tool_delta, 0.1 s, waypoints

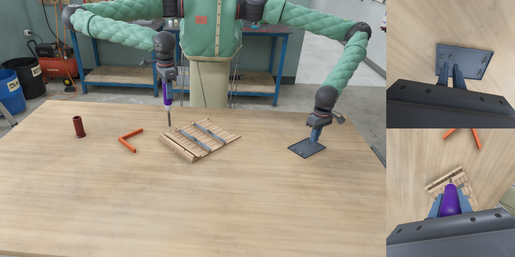R -105 503 1083, 1 100 1, -41 0 91, 33. L 547 717 1074, -1 100 0, -88 -1 -47, 11. Base. Camera 760, 0 53 85, 100 0 0

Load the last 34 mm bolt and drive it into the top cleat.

R512509514500502500467 L502498515501500499500 B500499500
